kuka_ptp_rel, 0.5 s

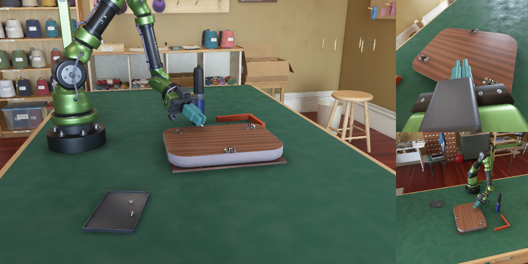R joints -20 33 1 136 -118 77 146, 367 -72 75, 48 -78 -41, -85 -52 0, 5. Camera 200 -1078 375, 15 94 -32, 99 -16 -1

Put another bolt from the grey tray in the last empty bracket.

PTP_REL {A1 14.58, A2 -12.45, A3 5.75, A4 -10.83, A5 42.81, A6 -9.85, A7 -27.30}
GRIP(5.1)
